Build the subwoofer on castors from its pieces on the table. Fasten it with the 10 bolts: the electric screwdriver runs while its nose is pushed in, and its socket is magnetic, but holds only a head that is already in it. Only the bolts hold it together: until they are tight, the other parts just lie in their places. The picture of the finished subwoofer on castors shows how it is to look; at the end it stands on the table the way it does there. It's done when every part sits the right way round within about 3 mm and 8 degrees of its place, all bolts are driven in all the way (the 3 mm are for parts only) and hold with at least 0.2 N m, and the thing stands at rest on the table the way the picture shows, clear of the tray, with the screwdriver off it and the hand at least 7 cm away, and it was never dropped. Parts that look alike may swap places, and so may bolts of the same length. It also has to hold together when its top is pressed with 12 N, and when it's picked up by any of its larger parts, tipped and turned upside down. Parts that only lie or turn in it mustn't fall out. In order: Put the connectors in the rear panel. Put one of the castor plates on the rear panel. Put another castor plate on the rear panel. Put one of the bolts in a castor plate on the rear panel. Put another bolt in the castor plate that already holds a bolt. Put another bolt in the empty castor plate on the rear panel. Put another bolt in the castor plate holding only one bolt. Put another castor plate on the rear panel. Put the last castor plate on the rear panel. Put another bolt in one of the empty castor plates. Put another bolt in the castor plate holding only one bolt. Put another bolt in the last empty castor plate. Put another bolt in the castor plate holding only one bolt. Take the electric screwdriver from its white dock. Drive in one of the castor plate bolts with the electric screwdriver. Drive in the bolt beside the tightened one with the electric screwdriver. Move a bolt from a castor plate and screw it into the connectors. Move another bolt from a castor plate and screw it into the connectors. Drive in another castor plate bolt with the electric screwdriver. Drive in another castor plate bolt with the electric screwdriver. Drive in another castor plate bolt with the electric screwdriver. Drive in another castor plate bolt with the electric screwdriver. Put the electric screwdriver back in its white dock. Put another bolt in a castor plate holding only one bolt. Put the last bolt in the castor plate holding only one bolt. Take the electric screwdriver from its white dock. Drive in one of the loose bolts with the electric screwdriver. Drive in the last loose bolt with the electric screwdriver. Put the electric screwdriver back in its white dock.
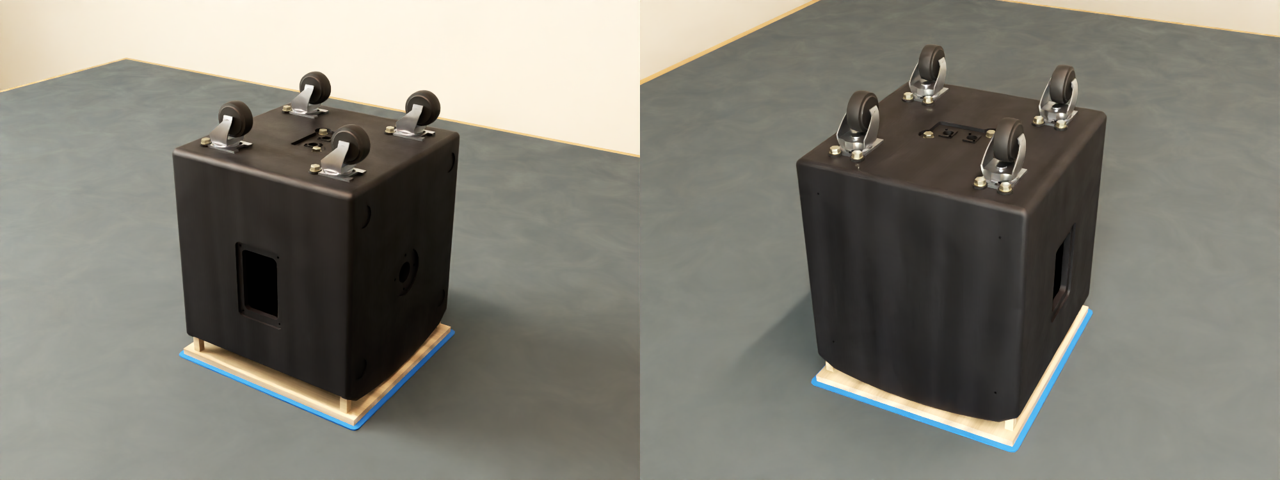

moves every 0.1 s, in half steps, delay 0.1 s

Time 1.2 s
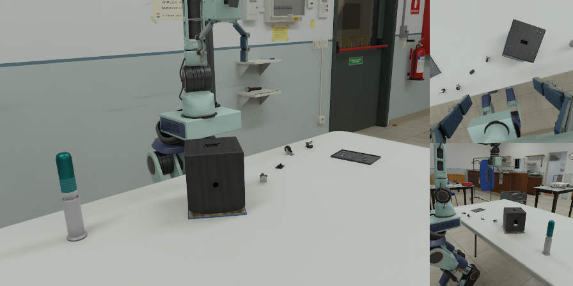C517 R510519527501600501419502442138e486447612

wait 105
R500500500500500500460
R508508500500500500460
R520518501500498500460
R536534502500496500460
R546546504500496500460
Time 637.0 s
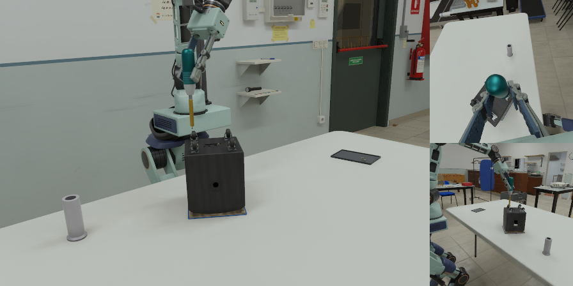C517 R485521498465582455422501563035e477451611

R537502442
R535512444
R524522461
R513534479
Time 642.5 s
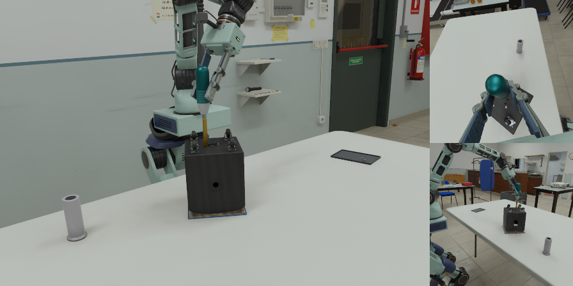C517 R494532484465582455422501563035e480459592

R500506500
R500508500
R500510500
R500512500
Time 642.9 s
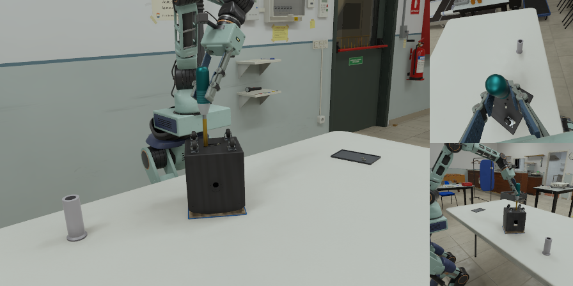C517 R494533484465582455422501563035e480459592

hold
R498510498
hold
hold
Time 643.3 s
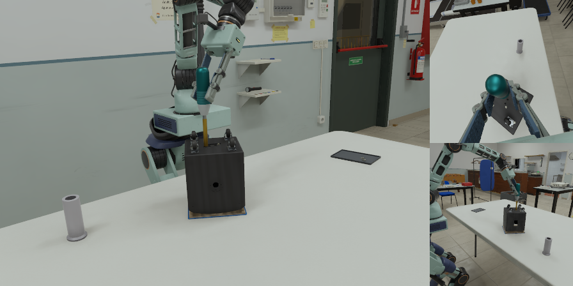C517 R494533484465582455422502563035e480459592

R500510500
hold
hold
hold
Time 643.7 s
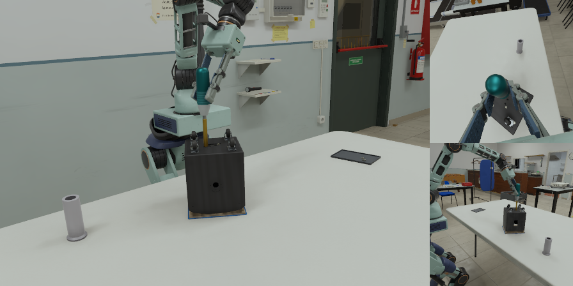C517 R494533484465582454422501563035e480459592

hold
hold
R500510500
hold
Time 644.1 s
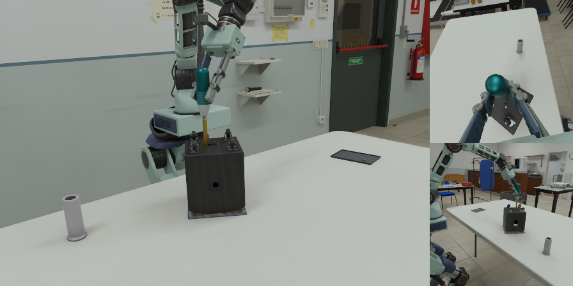C517 R494533484465582454422501563035e480459592

hold
hold
R500510498
hold
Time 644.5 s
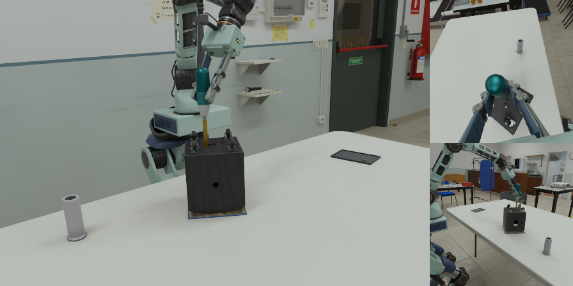C517 R494533484465582454422501563035e480459592

R500512500
hold
hold
R498510498
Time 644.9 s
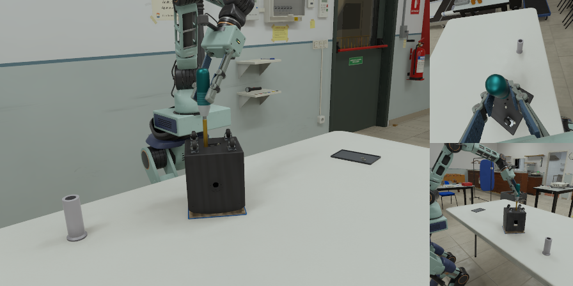C517 R494534484465582454422501563035e480459592

hold
hold
hold
hold
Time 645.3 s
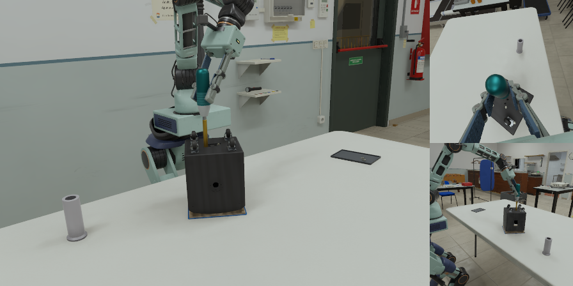C517 R494534484465582455422501563035e480459592

hold
hold
hold
hold
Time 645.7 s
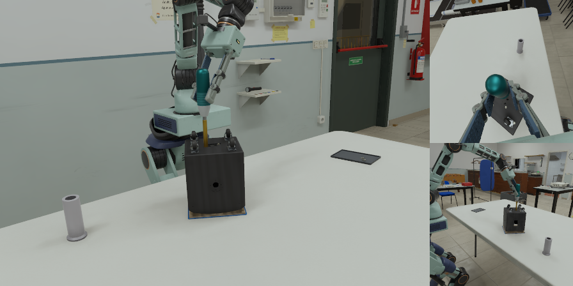C517 R494534484465582454422501562035e480459592

hold
hold
hold
hold
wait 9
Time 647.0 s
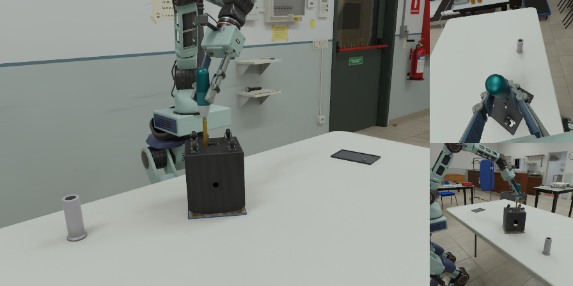C517 R494534484465582455422501563035e480459592

hold
hold
hold
hold
hold
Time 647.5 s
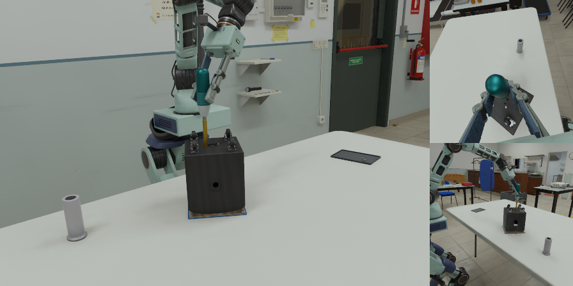C517 R494534484465582455422501563035e480459592

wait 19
R500502500
R500488500
R496478496
R489466489
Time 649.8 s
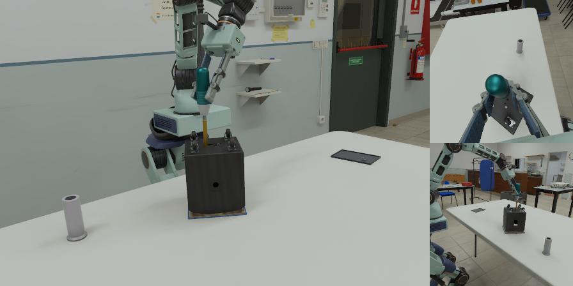C517 R494533484465582455422501563035e480459592

R483470481
R479486473
R479500475
R485506483
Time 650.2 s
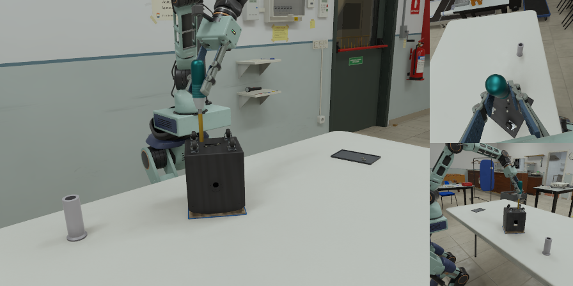C517 R490528479465582455422501563035e479460589

R492506492
hold
hold
hold
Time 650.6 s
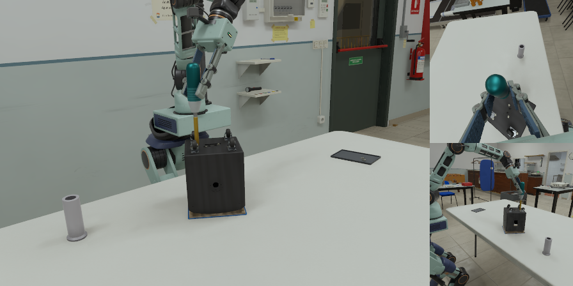C517 R488529478465582455422501563035e479461589

hold
R500498500
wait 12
R500502504
R502506506
R502506504
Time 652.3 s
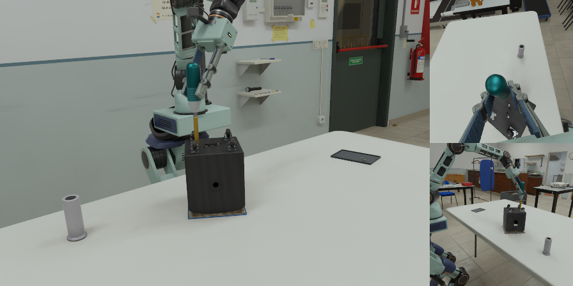C517 R488530478465582455422501563035e479461589

R502504500
R498502498
hold
R498502498
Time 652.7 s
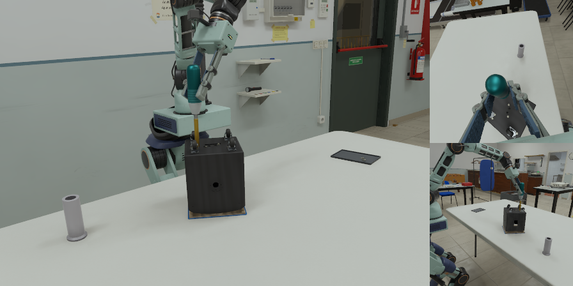C517 R488531478465582455422501563035e479461589

R498502496
R500502496
hold
R504502500
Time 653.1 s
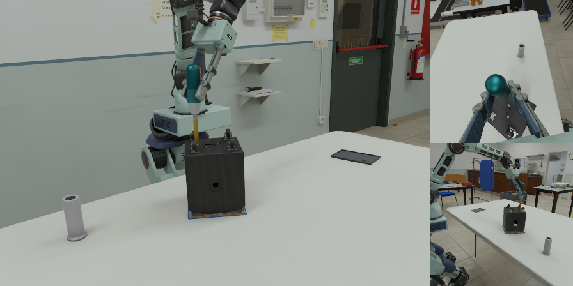C517 R488531478465582455422501563035e479461588

R504502500
R504502500
R504500500
hold
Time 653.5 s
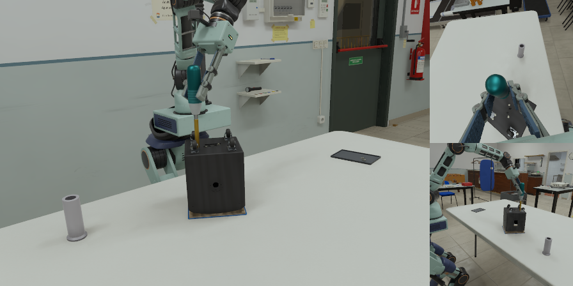C517 R489531478464582455422501563035e479461588

R502500502
R498500502
hold
R498500500
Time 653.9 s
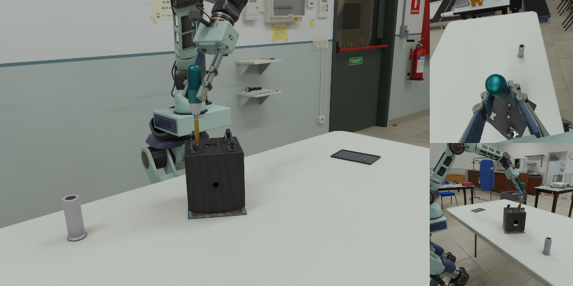C517 R489531478464582455422501563035e479461588

R498500498
R500502498
R502502498
hold
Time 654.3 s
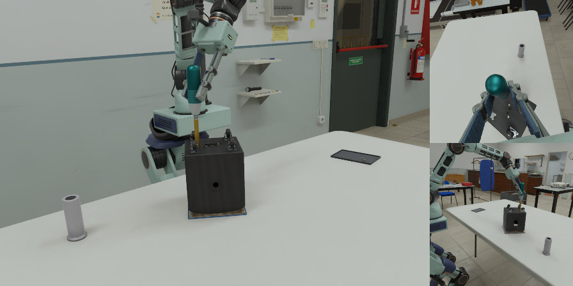C517 R489531478465582455422501563035e479461588

R502502500
R500502500
hold
R500504500
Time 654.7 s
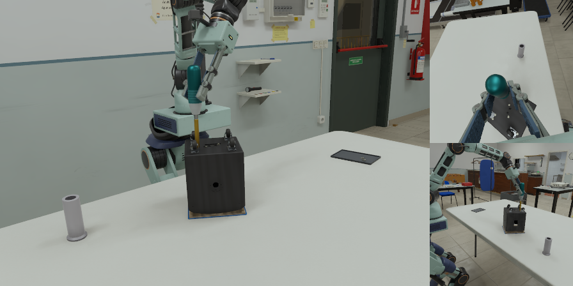C517 R489531478464582455422501563035e479461588

hold
R500504500
hold
hold
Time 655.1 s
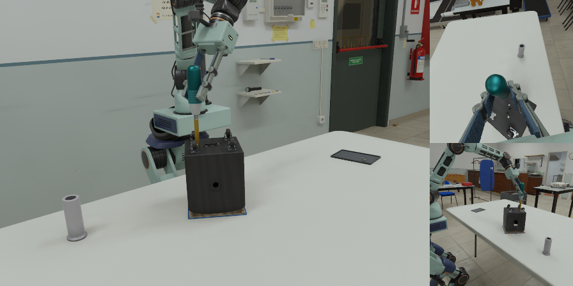C517 R489531478465582455422501563035e479461588

hold
hold
R500504498
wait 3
R500500502
hold
R502500500
hold
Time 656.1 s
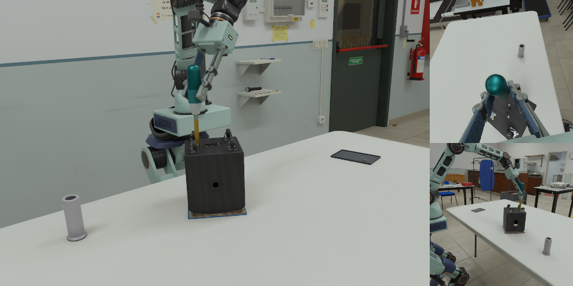C517 R489531478464582455422501563035e479461589

R504500498
R504500496
R502500496
R500500498
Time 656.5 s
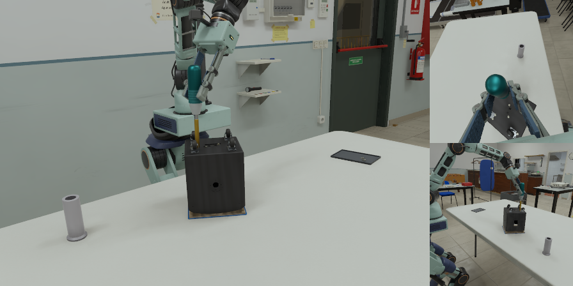C517 R489531477464582456422500563035e479462587

R498500498
R496500498
R496500498
R496500498
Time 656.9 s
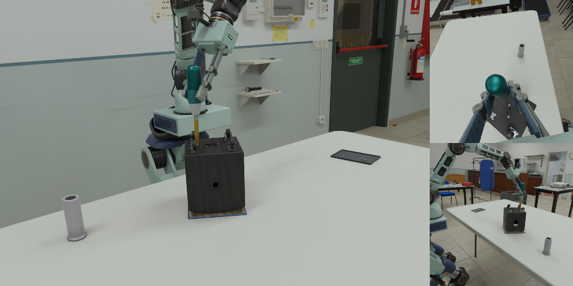C517 R489531477465582456422501563035e479462588

R496500500
R498498502
R500498504
R502498502
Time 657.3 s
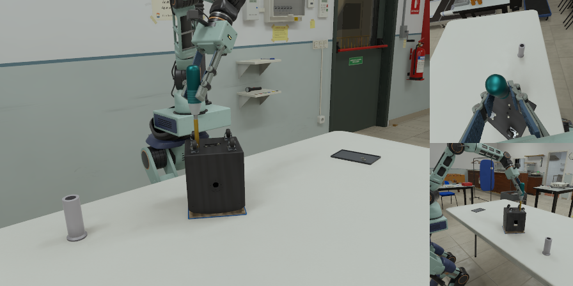C517 R488531478465582455422501563035e478461589

R504500500
R504500496
R502498496
R500498498
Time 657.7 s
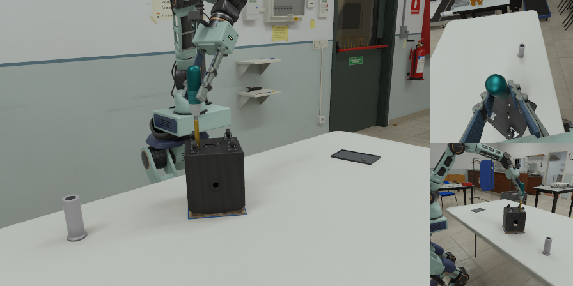C517 R489531477465582455422501563035e479462588

R498498502
R498498502
hold
R500500500
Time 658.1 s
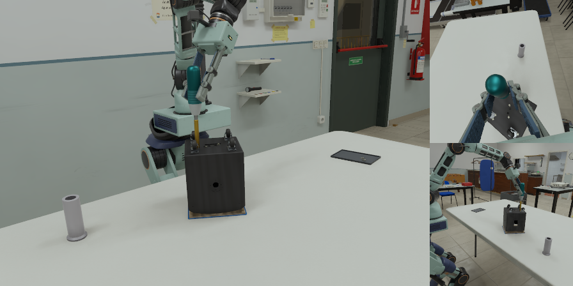C517 R489531477465582455422501563035e479461588

hold
R500502502
hold
hold
